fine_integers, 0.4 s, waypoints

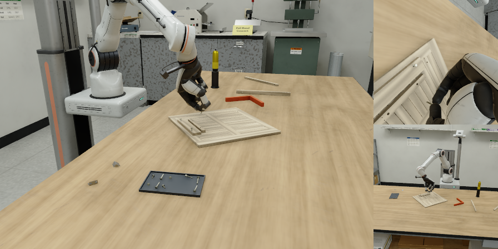R 595 -226 821, 55 13 -82, -64 70 -32, 0, tips 25 55 154, 26 76 156, 9 62 97, -14 58 86, -30 57 78. Base. Camera 859 -1297 1167, -28 90 -34, 96 29 -1
59490,-22603,82061,-10174,23343,-1419,0,2473,5516,15445,2633,7642,15636,929,6161,9712,-1393,5814,8629,-3033,5730,7807,0,0,0

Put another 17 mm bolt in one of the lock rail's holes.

60210,-25624,82530,-6366,24110,-999,0,2485,5633,15355,2653,7483,15563,917,6165,9776,-1401,5826,8594,-3016,5715,7847,4,-1,0
